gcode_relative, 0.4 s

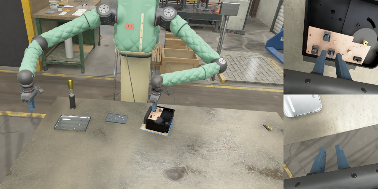R 821 -570 170, 0 1 -100, 100 0 0, 24. L 617 178 93, -1 0 -100, 97 -26 -1, 23. Base. Camera 2036 102 1041, -86 -1 -51, -4 100 5

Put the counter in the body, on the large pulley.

T2 G91 G1 X1.2 Y0.6 Z15.6
